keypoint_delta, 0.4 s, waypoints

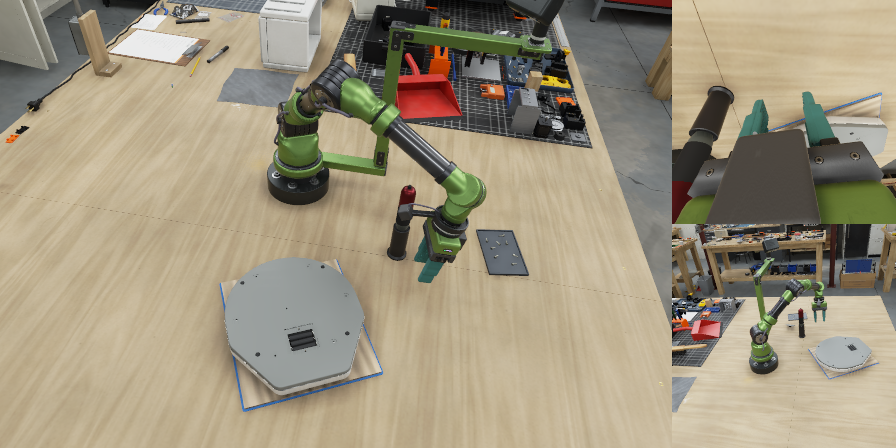R 224 798 684, -19 98 -1, 3 -1 -100, 46. Camera 896, 3 70 71, 100 -5 0

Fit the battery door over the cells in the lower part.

R534500564461498463548498476
